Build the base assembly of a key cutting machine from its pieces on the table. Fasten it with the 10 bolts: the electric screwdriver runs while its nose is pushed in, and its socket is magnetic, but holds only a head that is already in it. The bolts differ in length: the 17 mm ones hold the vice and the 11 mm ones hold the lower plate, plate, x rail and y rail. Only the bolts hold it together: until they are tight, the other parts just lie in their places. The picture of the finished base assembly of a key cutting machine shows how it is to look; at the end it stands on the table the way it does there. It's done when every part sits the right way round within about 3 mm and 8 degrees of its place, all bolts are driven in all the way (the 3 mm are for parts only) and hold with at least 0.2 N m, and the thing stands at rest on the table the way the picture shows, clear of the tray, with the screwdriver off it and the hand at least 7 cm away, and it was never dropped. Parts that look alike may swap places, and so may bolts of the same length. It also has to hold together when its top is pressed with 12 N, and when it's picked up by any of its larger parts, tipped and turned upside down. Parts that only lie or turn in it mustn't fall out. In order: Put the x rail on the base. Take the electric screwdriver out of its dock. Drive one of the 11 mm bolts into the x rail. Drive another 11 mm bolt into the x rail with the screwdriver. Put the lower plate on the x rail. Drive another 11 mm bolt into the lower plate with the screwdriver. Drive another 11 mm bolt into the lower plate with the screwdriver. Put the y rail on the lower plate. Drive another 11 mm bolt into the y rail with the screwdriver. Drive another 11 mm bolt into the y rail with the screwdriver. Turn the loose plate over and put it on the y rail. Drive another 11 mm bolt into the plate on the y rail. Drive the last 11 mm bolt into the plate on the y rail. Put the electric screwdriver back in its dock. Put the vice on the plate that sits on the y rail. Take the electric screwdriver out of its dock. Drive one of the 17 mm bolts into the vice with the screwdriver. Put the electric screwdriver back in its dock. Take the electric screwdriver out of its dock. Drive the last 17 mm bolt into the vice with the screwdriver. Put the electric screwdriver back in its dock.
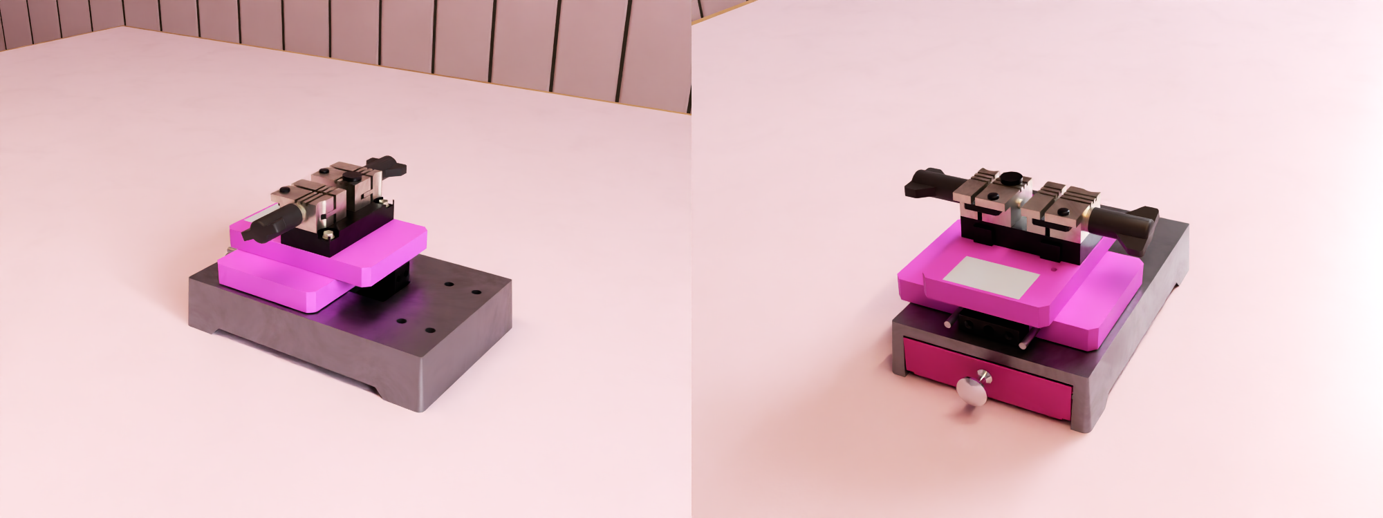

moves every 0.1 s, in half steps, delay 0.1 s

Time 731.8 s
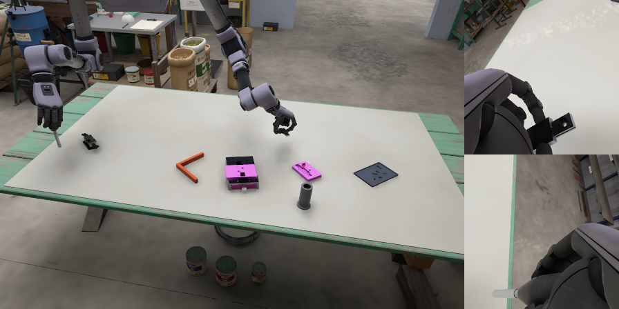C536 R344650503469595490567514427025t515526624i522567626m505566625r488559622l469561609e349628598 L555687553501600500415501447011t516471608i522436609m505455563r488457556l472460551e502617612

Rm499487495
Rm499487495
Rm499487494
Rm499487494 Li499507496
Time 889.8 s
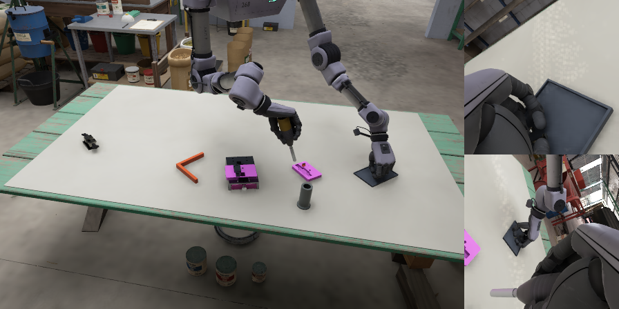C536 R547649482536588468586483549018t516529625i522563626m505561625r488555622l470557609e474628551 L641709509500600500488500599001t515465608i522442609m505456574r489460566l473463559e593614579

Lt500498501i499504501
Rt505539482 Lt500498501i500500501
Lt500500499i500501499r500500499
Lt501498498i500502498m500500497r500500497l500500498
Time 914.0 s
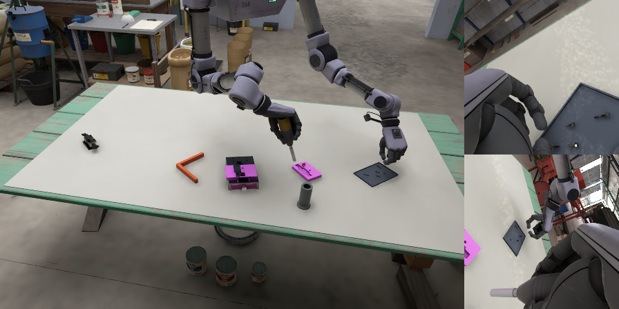C536 R547649482536588468586483549018t516529625i522563626m505561625r488555622l470557609e474628551 L649694513500600500487500599001t516465608i522442610m505456574r489460566l473463559e593618588

Rm499490495
Rm499490495
Rt504539482m499490495
Rm499490495
Rm499490495 B502502500
Rm499490495 B509509499
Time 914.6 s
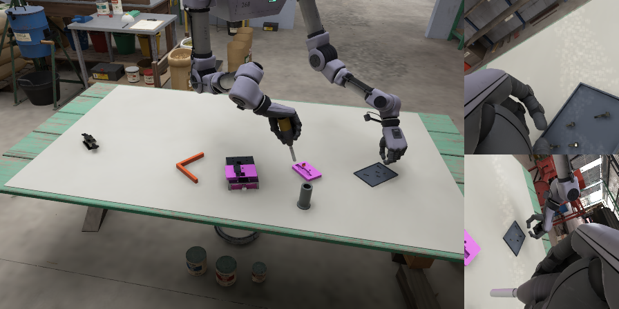C536 R547649482536588468586483549018t515529625i522563626m505561625r488555622l470557609e474628551 L649694513500600500487500599001t516465608i522442610m505456574r489460566l473463559e593618588

Rm499490495 B518518497
Rm499490495 B524524496
Rm499490495 B523523497
Rm499490495 B512513498
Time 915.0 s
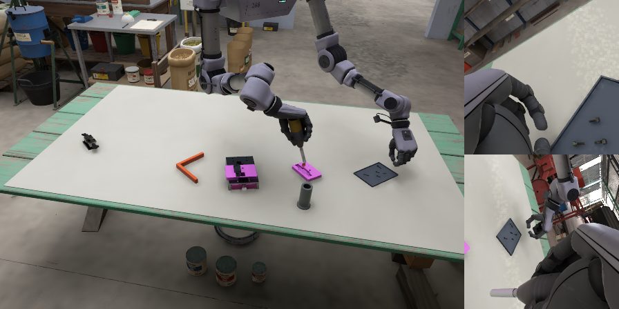C536 R557649480536588468586482548018t515529625i522563626m505561625r488555622l470557609e482628550 L660694510500600500487500599001t516465608i522442610m505456574r489460566l473463559e602618586

Rm499490495
Rt505539482m499490495
Rm499490495
Rm499490495 L505496497
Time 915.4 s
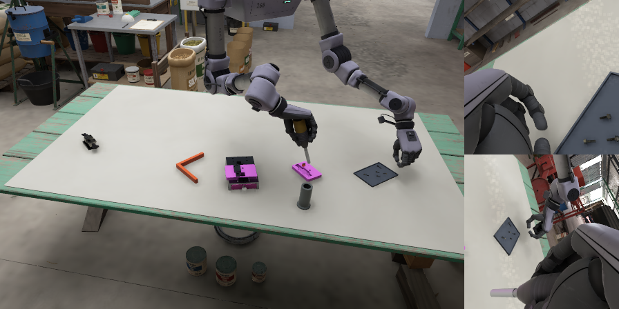C536 R559649479535588468586483548018t515529625i522563626m505561625r488555622l470557609e487628549 L661694509500600500488500599001t515465608i522442610m505456574r489460566l473463559e606618585

Rm499490495
Rm499490495
Rm499490495
Rm499490495
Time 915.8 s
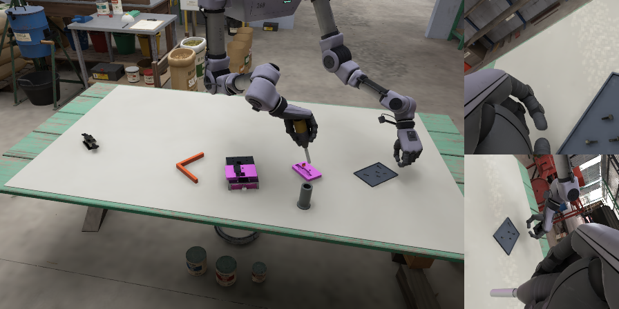C536 R559649479535588468586483548018t515529625i522563626m505561625r488555622l470557609e487628549 L662694509500600500488500599001t515465608i522442610m505456574r489460566l473463559e606618585

Rm499490495
Rm499490495
Rm499490495
Rm499490495
Rm499490495
L496502499
R500500500m499490496 L487504497
Rm499490496 L472508494498498500500
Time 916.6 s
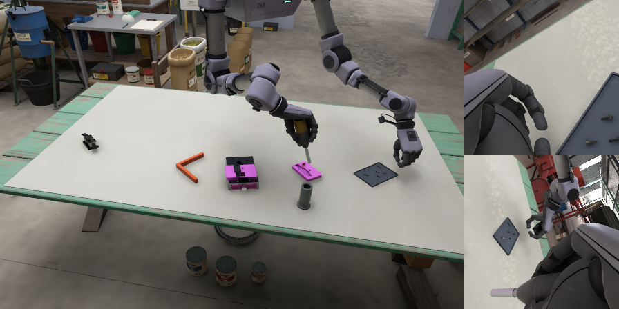C536 R559649479535588468586483548018t515529625i522563626m505561625r488555622l470557609e487628549 L661694509500600500488500599001t515465608i522442610m505456574r489460566l473463559e606618585

R499500502500502502500m499490495 L459512493496498499500
Rm499490495 L453514490496498499500
R498500500t506539482m499490495 L453514490
Rm499490495 L463510490498498500500
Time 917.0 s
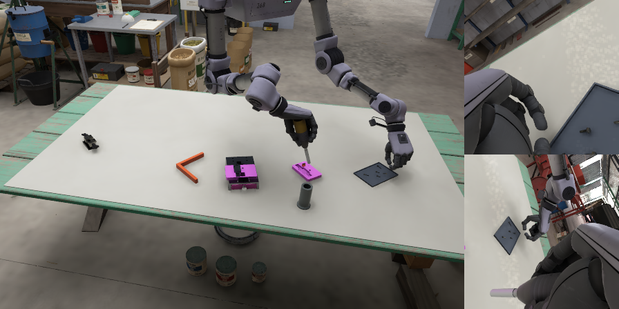C536 R559649480534588468587483547018t515529625i522563626m505561625r488555622l470557609e487628550 L653697507500600498486502599001t515465608i522442610m505456574r489460566l473463559e599621586

Rm499490495 L474508494
Rm499490496 L487504499
Rm499490496 L496500499498500500500
Rm499490496
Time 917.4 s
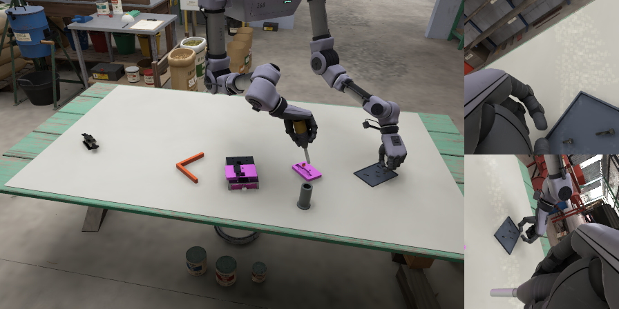C536 R559649480535588468587483547018t516529625i522563626m505561625r488555622l470557609e487628550 L648698506500600497486503599001t515465608i522442610m505456574r489460566l473463559e595622586

Rt505539482m499490495
Rm499490495
Rm499490495
Rm499490495
Rm499490495
Rm499490495
Rm499490495
Rm499490495
Rm499490495
Rm499490495
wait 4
Rt504539482m499490496
Rm499490496
Rm499490495
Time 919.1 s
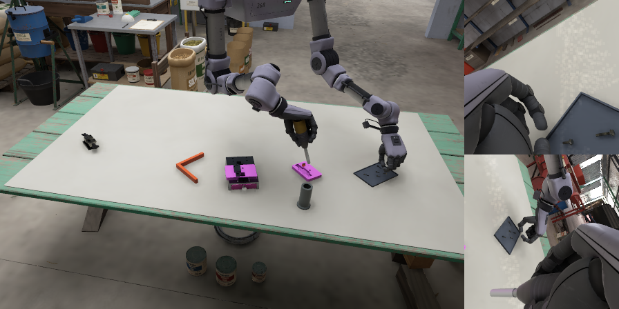C536 R559649480535588468587483547018t515529625i522563626m505561625r488555622l470557609e487628550 L648698506500600497486503599001t515465608i522442610m505456574r489460566l473463559e595622586

Rm499490495
Rm499490495
Rm499490495
Rm499490495
Rm499490495
Rm499490495
Rm499490495
Rm499490495
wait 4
L500502500
L498506500
Rt505539482m499490496 L496512499
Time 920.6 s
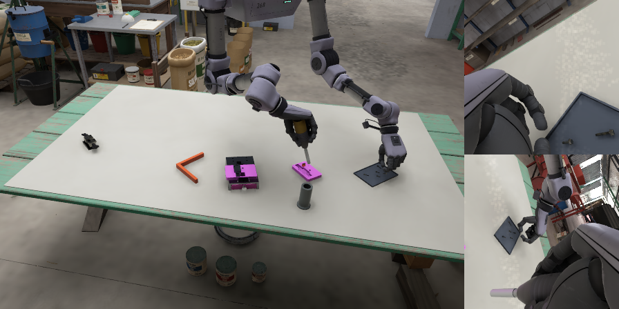C536 R559649480535588468587483547018t515529625i522563626m505561625r488555622l470557609e487628550 L648699506500600497486503599001t515465608i522442610m505456574r489460566l473463559e595622586

Rm499490496 L493522497
Rm499490495 L493528496
Rm499490495 L493528497501498498500
Rm499490495 L495526497
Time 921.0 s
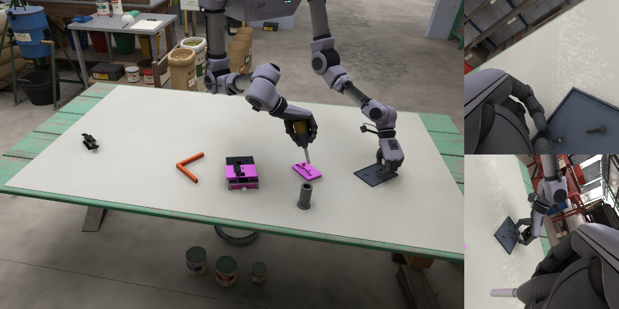C536 R559649480534588468587483547018t515529625i522563626m505561625r488555622l470557609e487628550 L646704506500600497485503599001t515465608i522442610m505456574r489460566l473463559e595622585

Rm499490495 L495522497
Rm499490495 L498516499
Rm499490495 L500510498
L500506498
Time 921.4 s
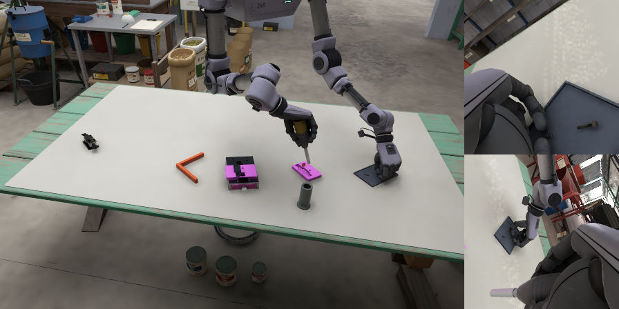C536 R559649480535588468587483547018t515529625i522563626m505561625r488555622l470557609e487628550 L646708506501600497485503599001t515465608i522442610m505456574r489460566l473463559e596620582

Rm499490496
Rm499490496
Rm499490495
Rm499490495
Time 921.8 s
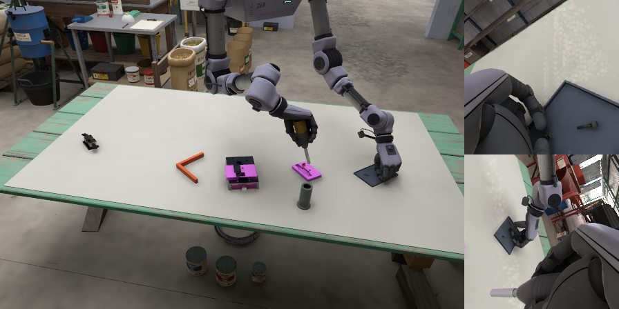C536 R559649480535588468587483547018t515529625i522563626m505561625r488555622l470557609e487628550 L646708505501600498485503599001t515465608i522442610m505456574r489460566l473463559e596620581

Rm499490495
Rm499490495
Rm499490495
Rm499490495 L500502500
Rm499490495 Lt500497500i500502500
Rm499490495 Lt501497499i500502499r500500499
Rm499490496 Lt501495498i500504498m500500497r500500497l500500498
Rm499490496 Lt501496498
Rm499490495 Lt500497499i500503499m500500497r500500497l500500497
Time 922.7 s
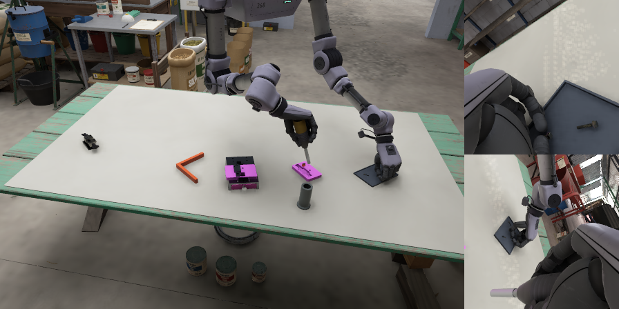C536 R559649480535588468587483547018t515529625i522563626m505561625r488555622l470557609e487628550 L646708505501600498485503599000t516462607i522444609m505456573r489460565l473463559e596620581

Rt506539482m499490495 L500502500m500500497r500500497
Rm499490495 Lt499503502i500498502m500500503r500500503l500500502
Rm499490495 L502500500l500500503
L500502500t500500502i500500502l500500503
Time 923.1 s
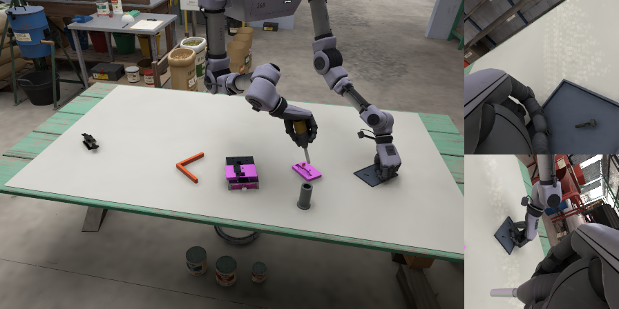C536 R559649480535588468587483547018t516529625i522563626m505561625r488555622l470557609e487628550 L646709505501600497485503599000t516460607i521446608m505456570r489460562l473463557e596620581

Rm499490496 L500504500t500496501i500504501
Rm499490496 Li500505500
Rm499490496 Lt500501500i500501500
Rm499490495 L499504502t501498499i500502498m500500499r500500499l500500499
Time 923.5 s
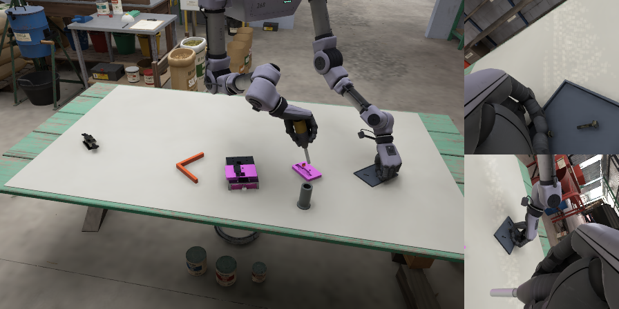C536 R559649479535588468587483547018t516529625i522563626m505561625r488555622l470557609e487628550 L646708505501600497485503599000t515459608i521448610m505456574r489460566l473463559e596620581

Rm499490495 L499502502t501497498i500503497m500500497r500500497l500500497
Rt505539482m499490495 L499502502
Rm499490495 Lm500500497r500500497
Rm499490495 Lm500500497r500500497l500500498
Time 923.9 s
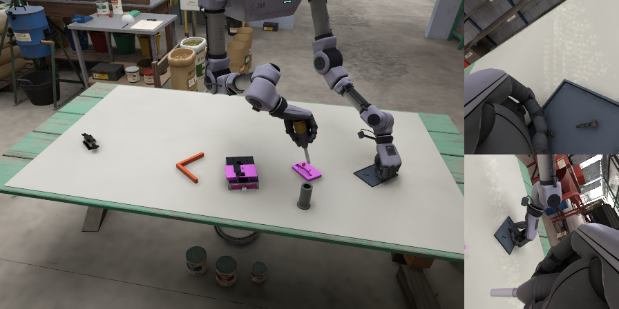C536 R559650480535588468587483547018t516529625i522563626m505561625r488555622l470557609e487628550 L646709505501600497485503599000t516459608i521448609m505456571r489460564l473463557e596620581

Rm499490495 Lm500500497l500500498
Rm499490495 Lm500500497r500500497l500500498
Rm499490495 Lm500500497r500499497l500499498
Rm499490495 Lm500500497
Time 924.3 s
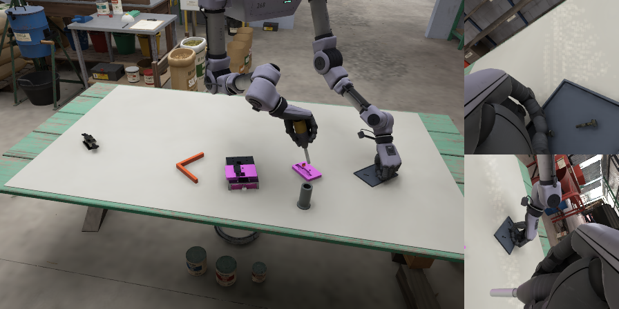C536 R559649480535588468587483547018t516529625i522563626m505561625r488555622l470557609e487628550 L646709505501600497485503599000t516459608i521448609m505456568r489460560l473463555e596620581

Ll500499498
Lm500499498r500499499l500499499
Rt504539482 Ll500499499
L500498500
L500494500
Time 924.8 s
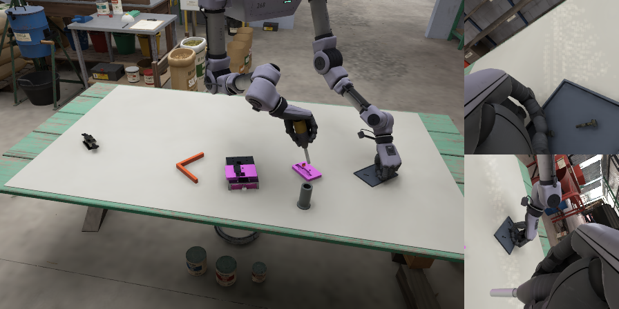C536 R559649480535588468587483547018t516529625i522563626m505561625r488555622l470557609e487628550 L646709505501600497485503599000t516459607i521448609m505455564r488458558l473461553e596620581

L500484500
L500474498499500502500
L500468498
L500468500
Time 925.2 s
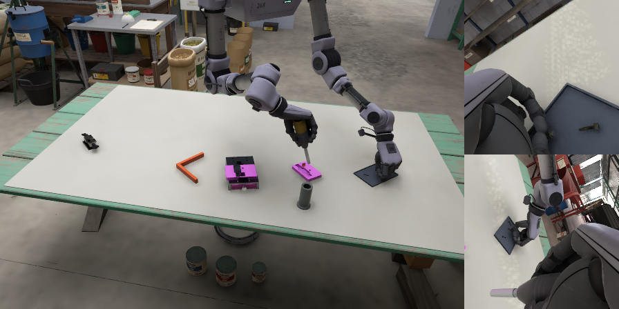C536 R559649480535588468587483547018t515529625i522563626m505561625r488555622l470557609e487628550 L646705505500600497485503599000t516459608i521448609m505455564r488458557l472461552e595621583

L500474500
L500484498
hold
hold
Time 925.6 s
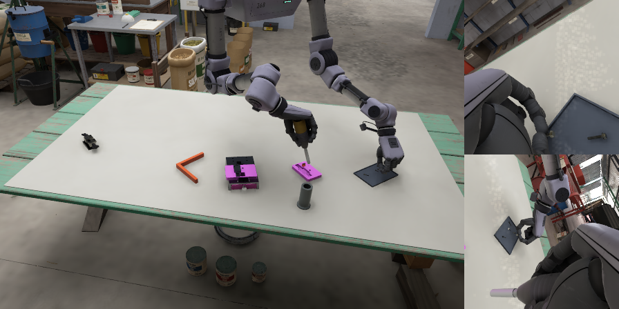C536 R559649480535588468587483547018t515529625i522563626m505561625r488555622l470557609e487628550 L646700505500600497485503599000t516459608i521448609m505455564r488458557l472461552e593622586

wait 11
Rt505540482
hold
hold
Rm499490495
Rm499490495
Rm499490495
Rm499490495
Rm499490495
Rm499490495
Rm499490495
Rm499490496
Rm499490496
Rm499490495
Rm499490495
Rm499490495
Rm499490495
Rm499490495
Rm499490495
Rm499490495
Rm499490495
Rm499490495
hold
Rt506540482m499490496
Rm499490496
Rm499490495
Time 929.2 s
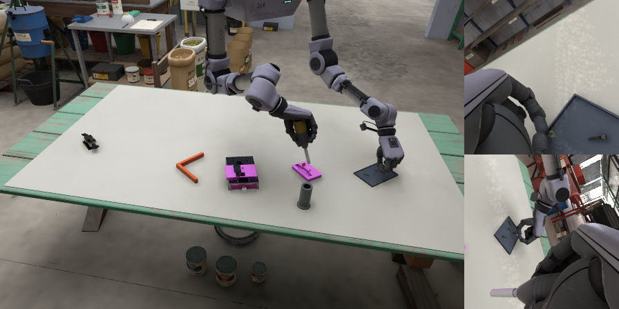C536 R559649480535588468587483547018t515529625i522563626m505561625r488555622l470557609e487628550 L646700505500600497485503599000t516459608i521448609m505455564r488458557l472461552e593622586

Rm499490495
Rm499490495
Rm499490495
Rm499490495
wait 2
Li500503499
Rm499490496
Rm499490496
L500498500i500503498
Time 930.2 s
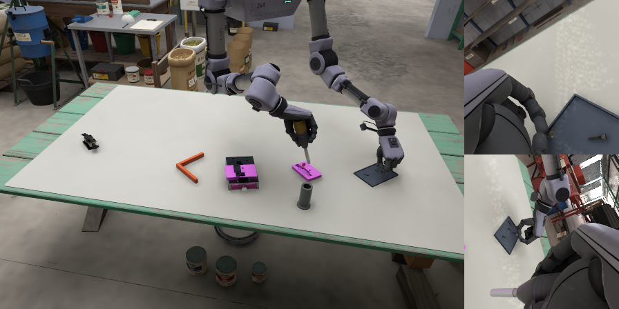C536 R559649480535588468587483547018t516529625i522563626m505561625r488555622l470557609e487628550 L646700505500600497485503599000t516459608i521448609m505455564r488458557l472461552e593622586

R508500500501498496500m499490495 L497496495497496503500
R521504501500496490500m499490495 L493494489491492506500
R541512499497496478500m499490495 L484486477480484513500
R562522500496494466500m499490495 L476478467472476521500
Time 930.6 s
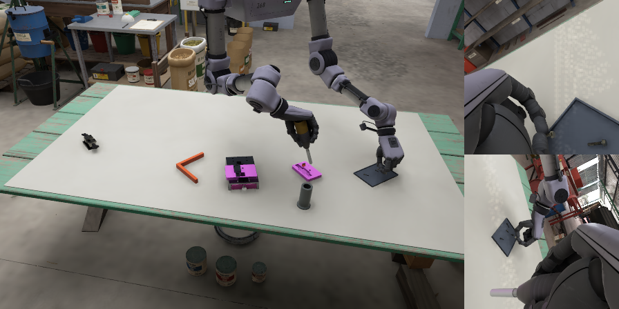C536 R561650480538587469585480548018t516529625i522563626m505561625r488555622l470557609e487628550 L645699504498600494482506598000t516459608i521448609m505455564r488458557l472461552e593622586

R577532503496490458500t505540481m499490495 L465472457466470529500
R585536503495490454500m499490495 L462470451463468533500
R591538502495490452500m499490496 L461472447461466538500
R590538500495490454500m499490496 L462474449464466539500
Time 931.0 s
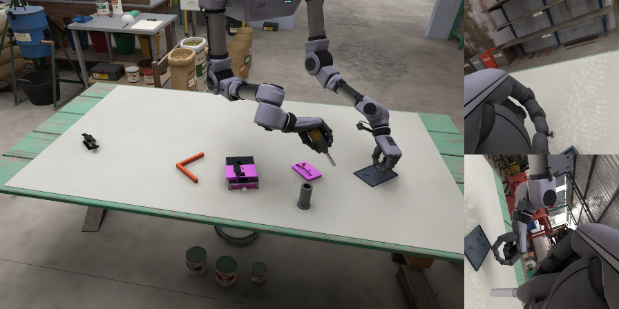C536 R578656480563571470573458554018t516529625i522563626m505561625r488555622l470557609e490628548 L637693494483593468459522588000t516459608i521448609m505455564r488458557l472461552e589624588

R579534494495492462500m499490496 L464478451468470538500
R566530491498496472500m499490495 L469480456472476537500
R550524493498498482500m499490495 L478484468478482528500
R537518493m499490495 L485490481486488518500
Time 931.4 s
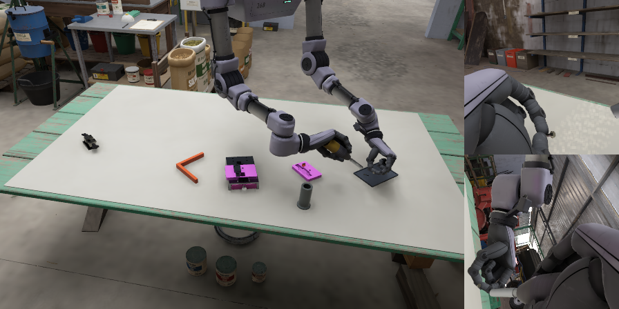C536 R595663479582550472556442559018t516529625i522563626m505561625r488555622l470557609e498626538 L629688483468575442434526570000t516459608i521448609m505455564r488458557l472461552e585624586

R521512495t504540482 L490498492494496510500
R514508497
R508502498
Rt505539482 L500498500500500500500
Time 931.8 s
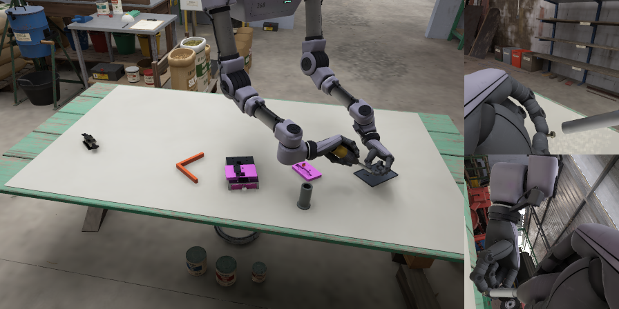C536 R601666478584547472553440560018t515529625i522563626m505561625r488555622l470557609e503625533 L627686480465568436428524565000t516459608i521448609m505455564r488458557l472461552e584623586

hold
Rm499490495 L500500500
Rt505540482
hold
B499499501
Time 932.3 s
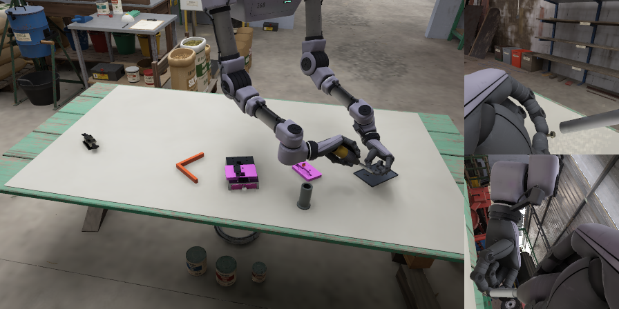C536 R602666478584547472553440560018t515529625i522563626m505561625r488555622l470557609e503625533 L627686480465568436428524565000t516459608i521448609m505455564r488458557l472461552e584624586

B493495508
B483486520
B472476533
B463468544
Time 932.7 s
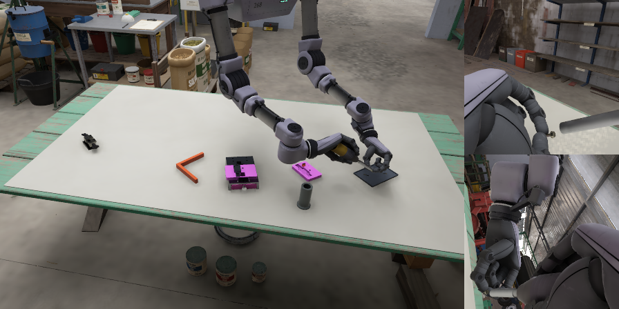C536 R601666483585547475551440562018t515529625i522563626m505561625r488555622l470557609e501625533 L626686486468568435426525562000t516459608i521448609m505455564r488458557l472461552e581624589

B458464550
B456462553
B459465549
B466470541
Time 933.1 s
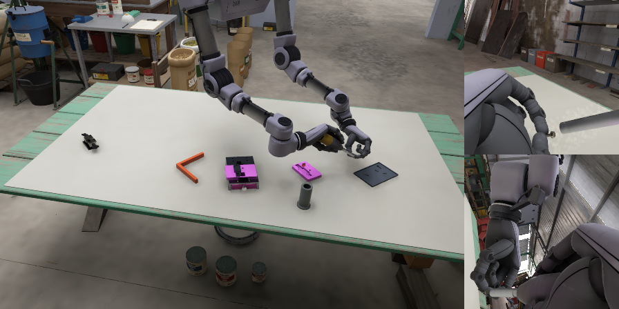C536 R592666501588547488541440569018t515529625i522563626m505561625r488555622l470557609e487625536 L616686508478568431417524550000t516459608i521448609m505455564r488458557l472461552e558624602

B476479529
Rm499490496 B488489516
Rm499490496 B493496508
B486495514
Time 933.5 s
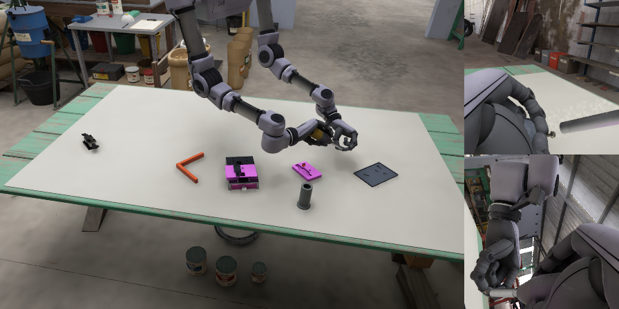C536 R586667509588547495536440572018t515529625i522563626m505561625r488555622l470557609e478625536 L610686517483568429413524544000t516459608i521448609m505455564r488458557l472461552e542624608

R500500500m499490495 B473489528
Rm499490495 B460482542
Rm499490495 B451477550
Rm499490495 B448475553
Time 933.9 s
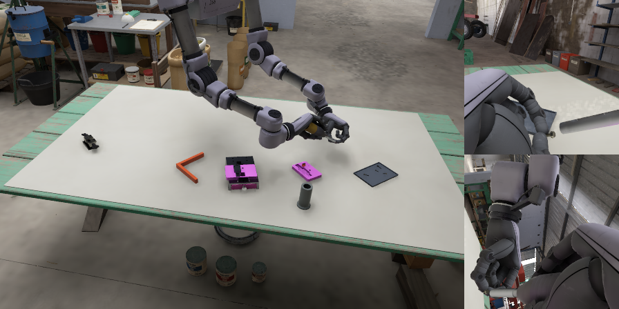C536 R582666523588547503529440575018t515529625i522563626m505561625r488555622l470557609e472624538 L604686533490568428410524536000t516459608i521448609m505455564r488458557l472461552e531624616

B450476551
B456479545
B466485534
B480491521
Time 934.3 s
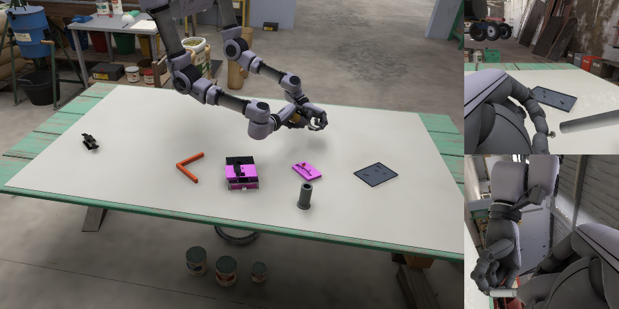C536 R569667543587547516518440578018t515529625i522563626m505561625r488555622l470557609e458625543 L589686557500568427406524522000t516459608i521448609m505455564r488458557l472461552e504624628

hold
hold
R506496499500498500500i498474489
R498500500
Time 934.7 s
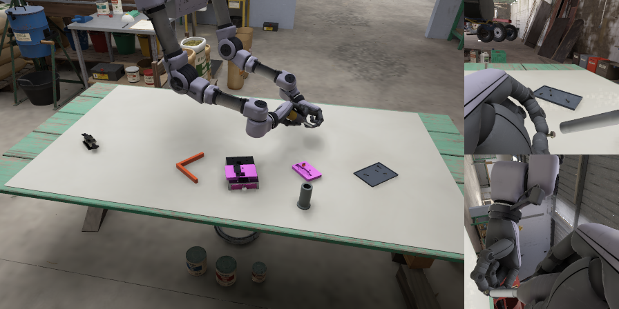C536 R568666545587547518516440579018t515529625i522563626m505561625r488555622l470557609e455625543 L588686560503568427405525520000t516459608i521448609m505455564r488458557l472461552e498624630

hold
hold
hold
hold
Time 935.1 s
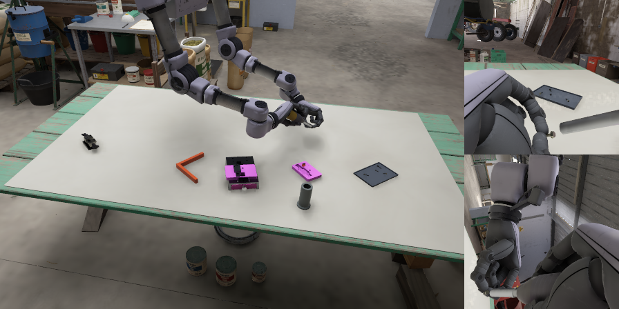C536 R567666545586547519516440579018t515529625i522563626m505561625r488555622l470557609e455624543 L588686560502568427405524520000t516459608i521448609m505455564r488458557l472461552e498624630

hold
hold
hold
hold
hold
hold
hold
hold
hold
hold
hold
Rm499490496
Rm499490496
hold
Rm499490495
Rm499490495
Rm499490495
Rm499490495
Rm499490495
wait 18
Li500503499
hold
hold
Lt501496498
hold
hold
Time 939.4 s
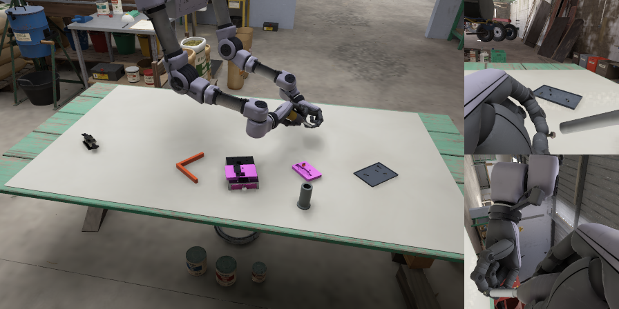C536 R567666545586547519516440579018t515529625i522563626m505561625r488555622l470557609e455624543 L588686560502568427405524520000t516459608i521448610m505455564r488458557l472461552e498624630

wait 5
Rm499490496
Rm499490496
hold
Rm499490495
Rm499490495
Rm499490495
Rm499490495
Rm499490495
hold
L500496498499498502500
L499494496497496503500
L499494494497496503500
L499492496497498503500
